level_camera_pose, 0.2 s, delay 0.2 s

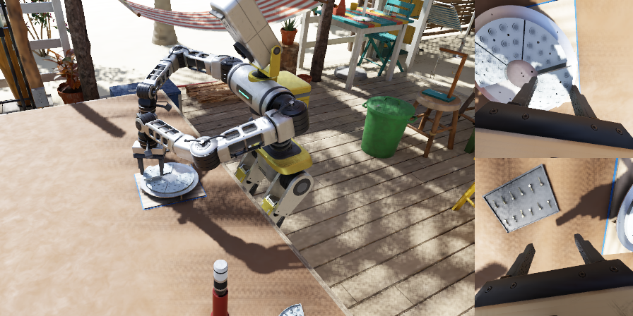R -341 790 1328, -1 100 0, 46 1 -89, 78. L -293 812 1106, 0 100 0, -100 0 3, 63. Base. Camera 873, 2 55 83, 100 -4 0
R415697582499600500546501411078 L427703527500600500400500503063 B500500500

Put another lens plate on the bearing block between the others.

L427703527500600500400500503053
